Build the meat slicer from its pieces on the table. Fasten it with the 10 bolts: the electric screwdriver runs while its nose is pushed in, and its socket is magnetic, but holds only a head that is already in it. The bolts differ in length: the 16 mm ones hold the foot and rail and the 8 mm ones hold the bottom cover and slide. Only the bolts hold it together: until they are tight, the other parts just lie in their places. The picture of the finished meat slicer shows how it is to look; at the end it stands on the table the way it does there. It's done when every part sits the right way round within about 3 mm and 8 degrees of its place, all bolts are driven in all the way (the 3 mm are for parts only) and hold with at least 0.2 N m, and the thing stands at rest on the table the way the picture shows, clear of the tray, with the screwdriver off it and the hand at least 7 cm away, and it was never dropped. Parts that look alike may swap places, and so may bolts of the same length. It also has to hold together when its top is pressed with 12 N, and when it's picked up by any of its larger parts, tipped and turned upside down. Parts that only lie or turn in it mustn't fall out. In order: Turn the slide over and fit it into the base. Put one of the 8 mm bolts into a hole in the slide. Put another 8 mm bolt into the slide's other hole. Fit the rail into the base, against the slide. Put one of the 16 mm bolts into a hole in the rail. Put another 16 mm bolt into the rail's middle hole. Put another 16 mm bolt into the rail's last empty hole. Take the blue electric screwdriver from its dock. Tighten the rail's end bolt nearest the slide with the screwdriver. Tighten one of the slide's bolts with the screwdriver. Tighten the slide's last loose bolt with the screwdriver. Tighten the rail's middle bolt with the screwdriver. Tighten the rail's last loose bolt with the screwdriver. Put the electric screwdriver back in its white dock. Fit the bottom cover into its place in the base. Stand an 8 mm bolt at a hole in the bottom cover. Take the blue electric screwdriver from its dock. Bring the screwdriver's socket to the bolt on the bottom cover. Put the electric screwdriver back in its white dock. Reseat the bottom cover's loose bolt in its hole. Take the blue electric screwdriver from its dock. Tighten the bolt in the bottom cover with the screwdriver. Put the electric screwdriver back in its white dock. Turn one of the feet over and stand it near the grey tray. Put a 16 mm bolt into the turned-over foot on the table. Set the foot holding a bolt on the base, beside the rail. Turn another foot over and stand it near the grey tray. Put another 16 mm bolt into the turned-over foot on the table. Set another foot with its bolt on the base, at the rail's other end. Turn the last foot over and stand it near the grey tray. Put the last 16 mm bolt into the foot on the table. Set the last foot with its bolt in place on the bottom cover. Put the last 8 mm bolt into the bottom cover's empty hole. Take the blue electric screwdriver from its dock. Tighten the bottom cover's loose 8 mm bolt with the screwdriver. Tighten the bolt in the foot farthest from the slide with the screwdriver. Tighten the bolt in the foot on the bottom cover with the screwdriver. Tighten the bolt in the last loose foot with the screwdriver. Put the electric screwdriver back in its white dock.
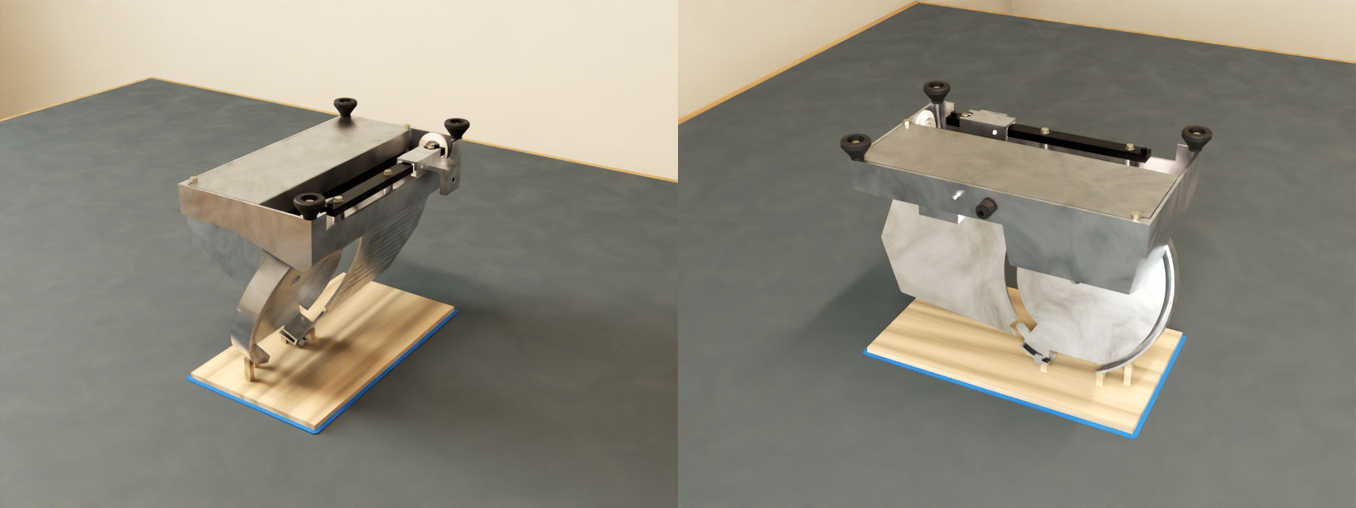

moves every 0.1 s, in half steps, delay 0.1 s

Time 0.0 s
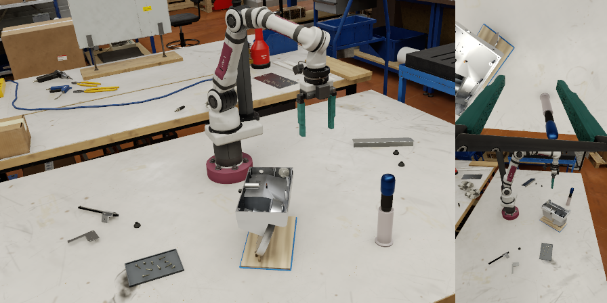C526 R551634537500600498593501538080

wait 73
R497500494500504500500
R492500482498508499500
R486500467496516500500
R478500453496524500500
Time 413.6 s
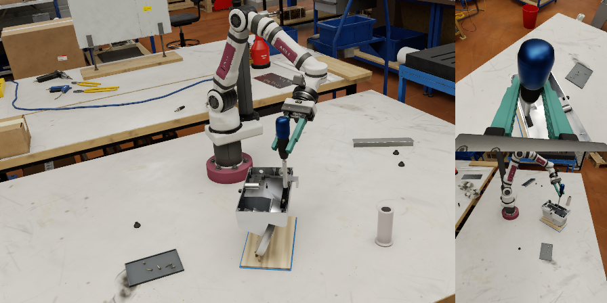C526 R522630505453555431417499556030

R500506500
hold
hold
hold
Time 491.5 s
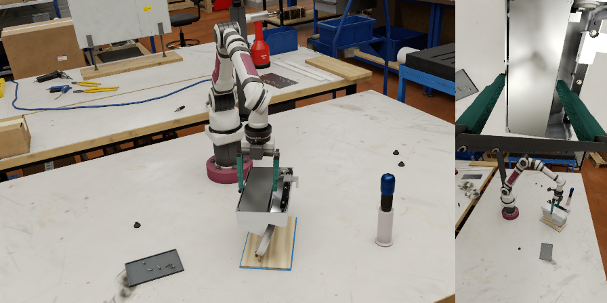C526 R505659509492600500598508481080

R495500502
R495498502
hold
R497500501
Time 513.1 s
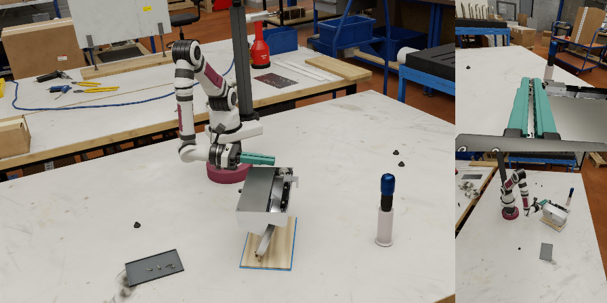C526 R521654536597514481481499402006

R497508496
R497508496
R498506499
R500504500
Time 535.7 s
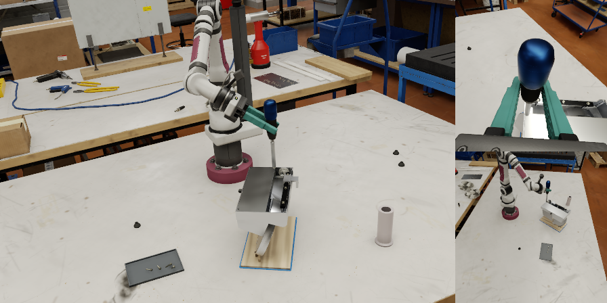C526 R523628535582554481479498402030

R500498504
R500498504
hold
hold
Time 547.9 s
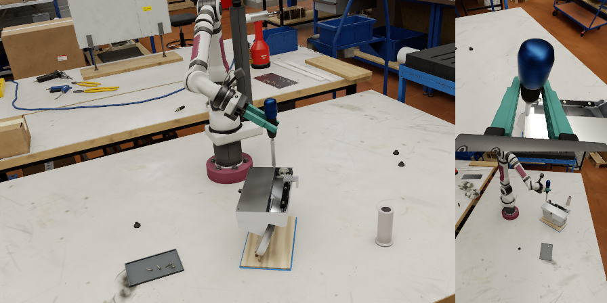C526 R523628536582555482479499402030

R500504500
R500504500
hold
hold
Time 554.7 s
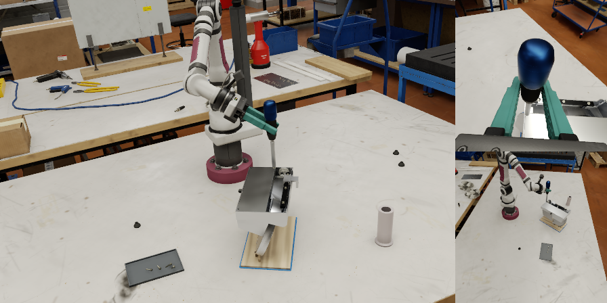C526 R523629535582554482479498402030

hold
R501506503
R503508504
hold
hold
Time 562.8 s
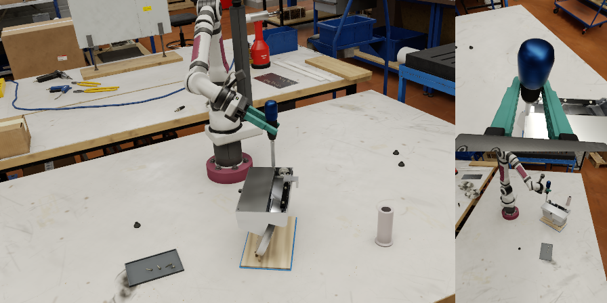C526 R523629535581556483479500402030

R503506499
hold
hold
R505504498
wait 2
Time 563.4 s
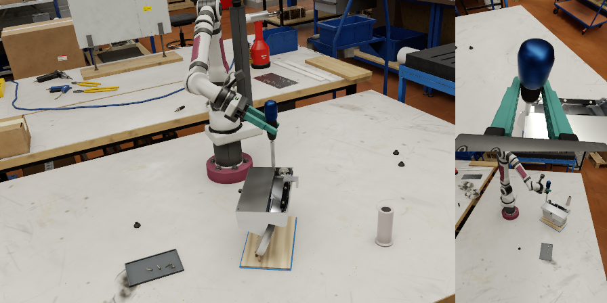C526 R523629535581556483479500402030

R503504499
hold
hold
R504506497
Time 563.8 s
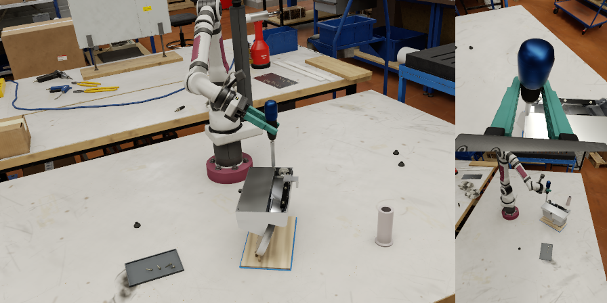C526 R523629535581556483479500402030

hold
hold
R504504500
hold
hold
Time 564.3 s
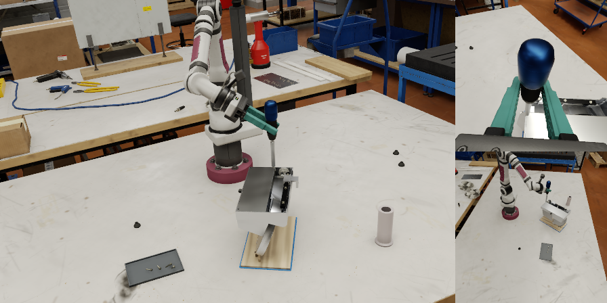C526 R523629535581556483479500402030

hold
hold
hold
hold
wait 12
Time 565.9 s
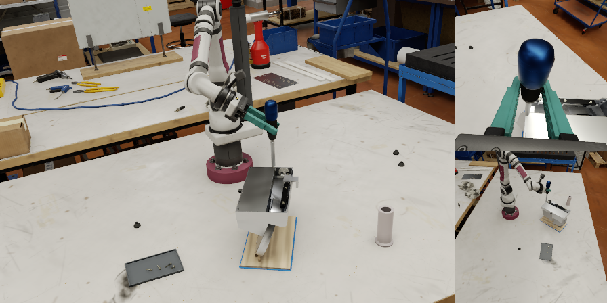C526 R523629535581556483479500402030

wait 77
R503502499
hold
R503498499
R502496501
R502494501
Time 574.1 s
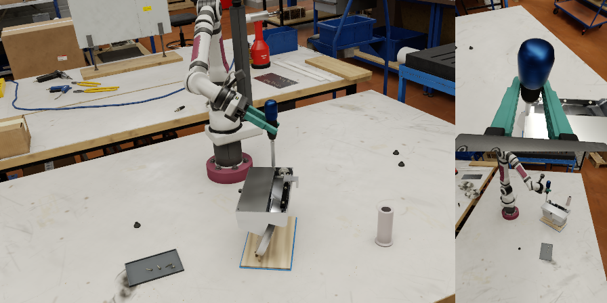C526 R523628535581556483479500402030

R501492498
R501490498
R500488500
R500490500
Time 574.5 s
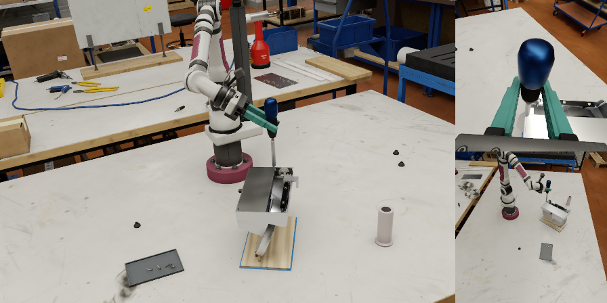C526 R524627535582555483479500402030

R500492500
hold
hold
hold
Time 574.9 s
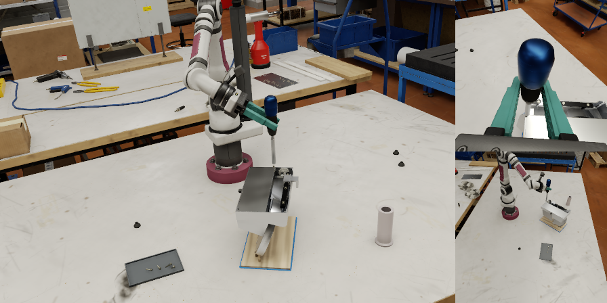C526 R524626535582555483479500402030

hold
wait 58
R500496500
R501490498
R504484493
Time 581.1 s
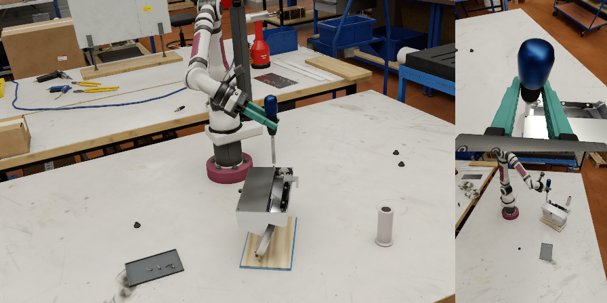C526 R524625535582555483479500402030

R509478484500498500500
R520480468
R532484451499496502500
R546494438499496502500
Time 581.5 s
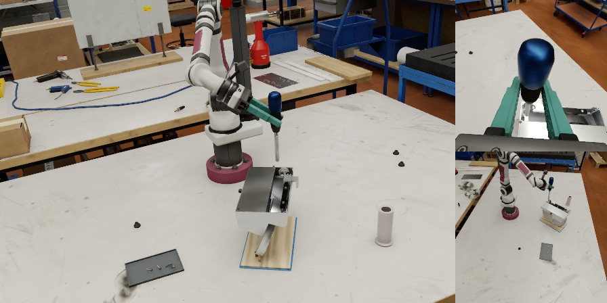C526 R527621530581556484481500402030

R555502430497496501500
R564508430498496499500
R571510434498496499500
R577512440498498499500
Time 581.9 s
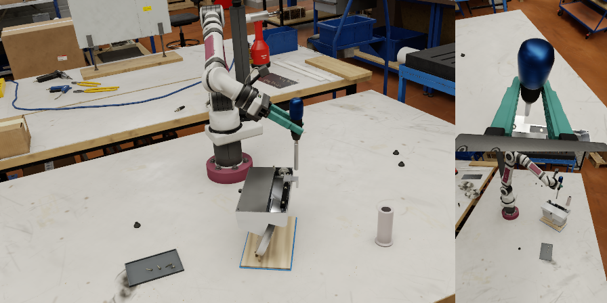C526 R540622515581557488486500401030

R581516444498498499500
R585518453496498498500
R589518460496498498500
R589518467497498496500
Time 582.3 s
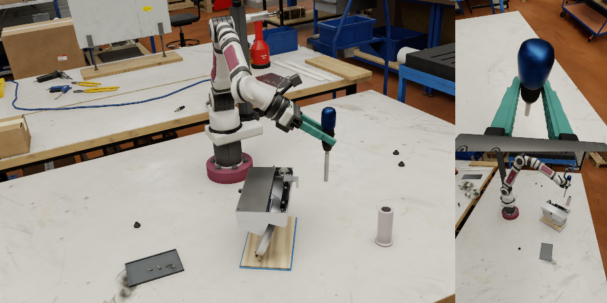C526 R560627503581558491490499401030

R592520473500498496500
R594522479500498496500
R594524483497498496500
R585528490497498496500
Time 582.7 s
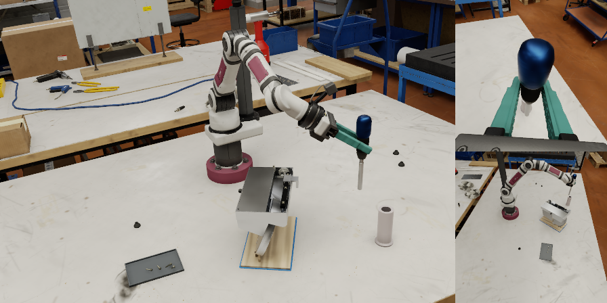C526 R578631499582556493492500400030

R571534496
R548538499499500497500
R528538499
R510532499500500500500
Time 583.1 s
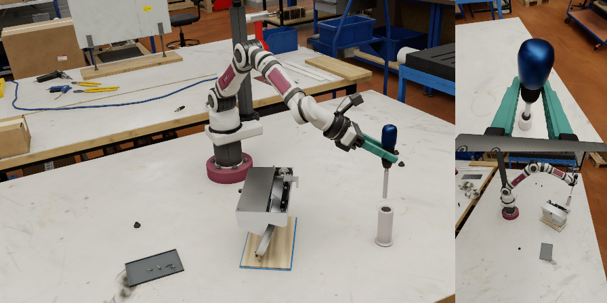C526 R592640498583555494493499400030

R503522499
R500510500
R500504500
R498500499
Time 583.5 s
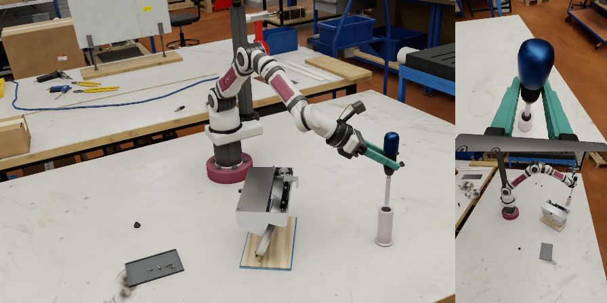C526 R593643498583555494493499400030

hold
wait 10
R500500500
R500502500
R500508500
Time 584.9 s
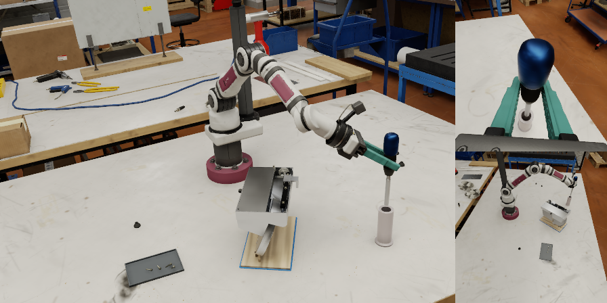C526 R593643498583555494493499400030

R499514502
R501522503
R501532503
R500544500
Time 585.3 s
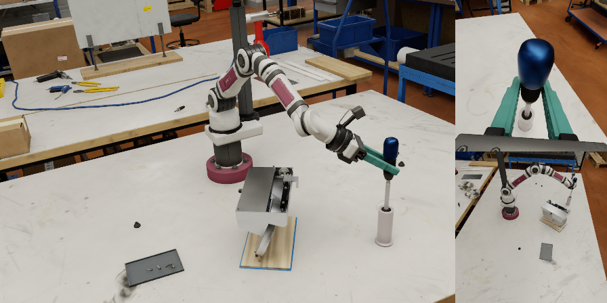C526 R593647499583555494493499400030

R498552499
R498558499
R500560500
R500556500
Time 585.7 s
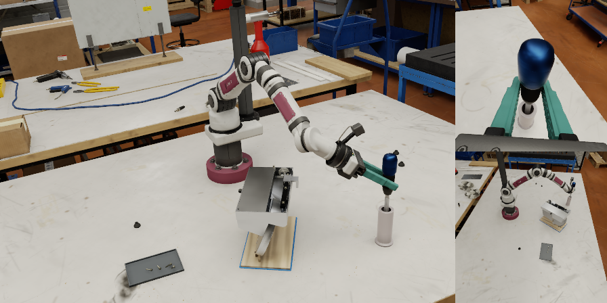C526 R593659498583555494493499400030

R498548499
R498540499
R499530502
R499520502
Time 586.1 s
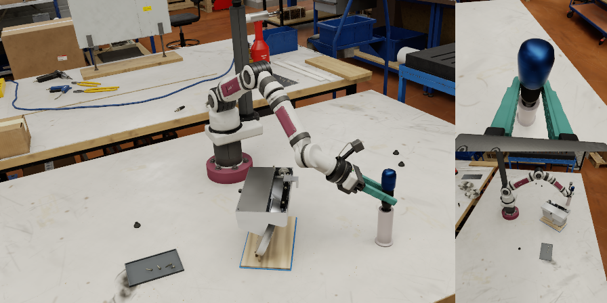C526 R593670499583555494493499400030

R498512499
R499508497
R500504500
hold
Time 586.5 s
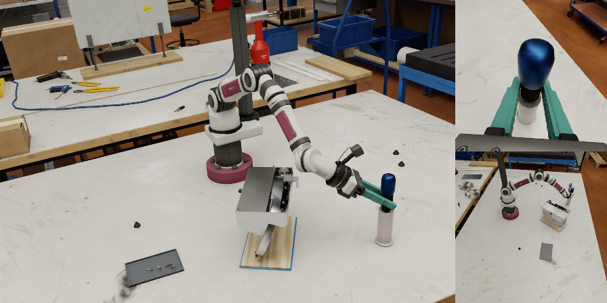C526 R593672498583555494493499400030

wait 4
R500500500500500500520
hold
hold
hold
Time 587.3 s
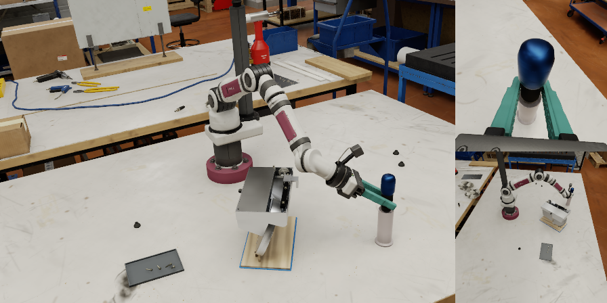C526 R593672498583555494493499400037

hold
hold
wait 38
R496498500
R490494501
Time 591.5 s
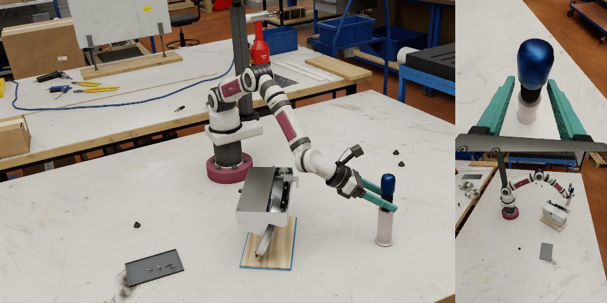C526 R592672498583555494493499400050

R481488501
R472482501
R464474503
R456468505
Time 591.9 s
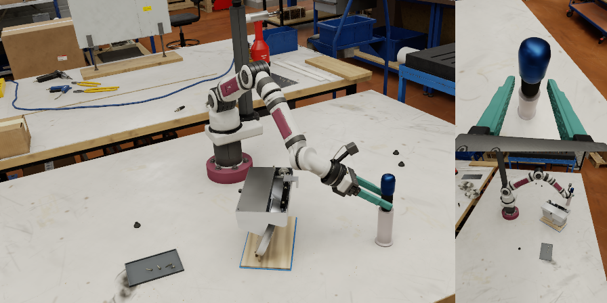C526 R588669499583555494493499400050

R450462507502498501500
R449460513503498506500
R445464525505498512500
R443468537506496517500
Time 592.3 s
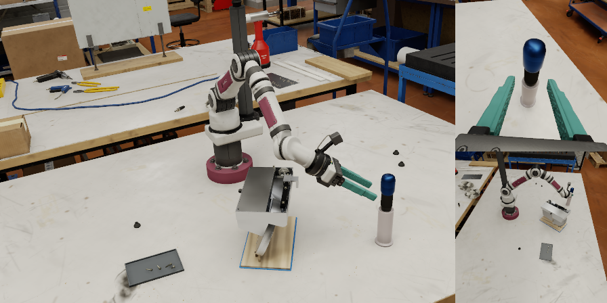C526 R578662500582557494493500400050

R439472548507496524500
R435476555508496532500
R431478555506498535500
R426478551505500537468
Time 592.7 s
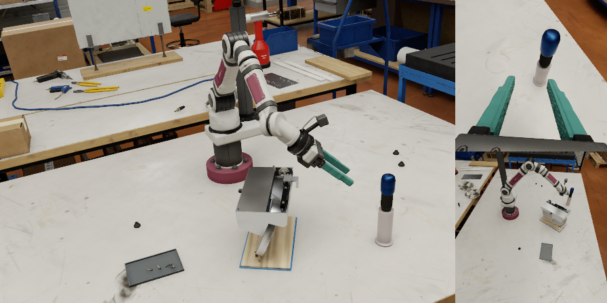C526 R565656510572570498495503400050

R421478548503502536500
R416482545502504538500
R415490542502506538500
R415496542503508536500
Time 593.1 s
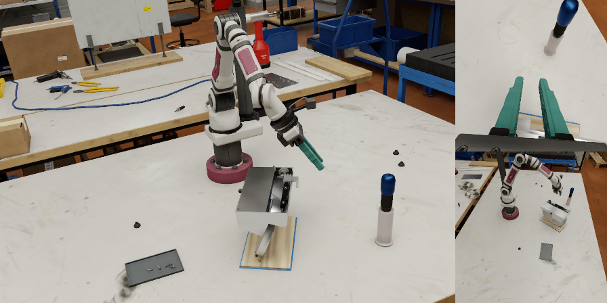C526 R545650521549587496491501400018

R415506547503508536500
R417514548504508534500
R427518544506508531500
R440520538506506526500
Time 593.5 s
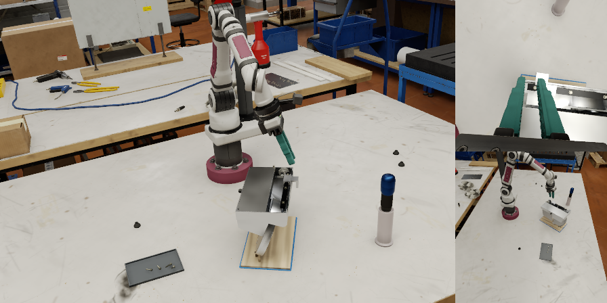C526 R527652531527596495484499401018

R459516525505504519500
R476510514503502511500
R489504508
R496500503501500503500
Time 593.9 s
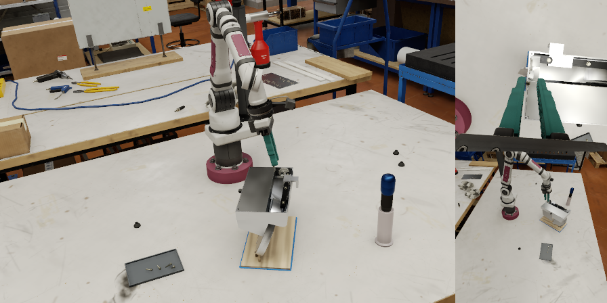C526 R519654536517598497481500402018

R500500500501500503500
hold
hold
hold
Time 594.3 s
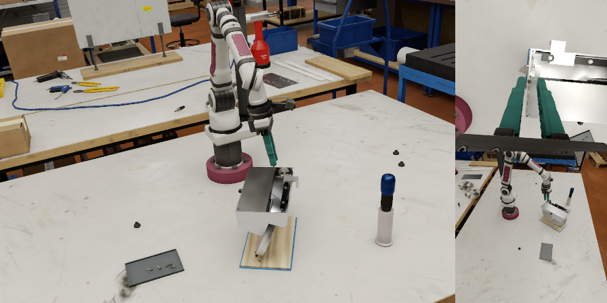C526 R519654536515599497481500402018

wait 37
R500500500500496500500
R500500500502490501500
R500500500501482503500
R500498500501476503500
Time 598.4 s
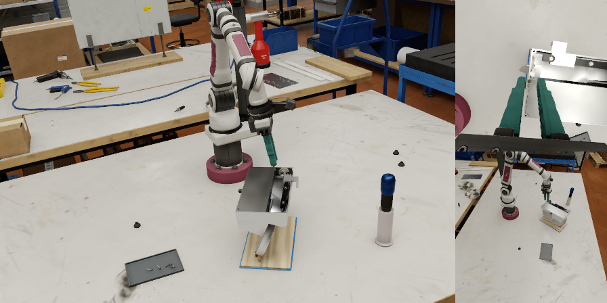C526 R519654536515599499489500401018

R500498500502470501500
R501498498502466501500
R500498500503464504500
R498496499503464504500
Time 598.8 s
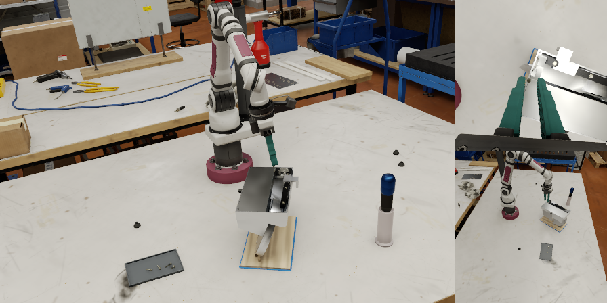C526 R519654536513599503510502400018

R498496499502464501500
R498496499503464499500
R500498500503464499500
R500498500504464502500
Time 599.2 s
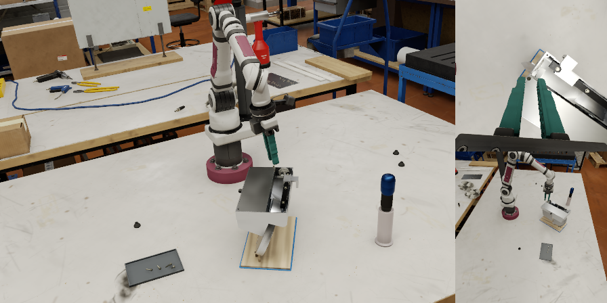C526 R518653535511599509540504408018

R500496500504464502500
R498496499503464499500
R498496499504464497500
R498496499504466497500
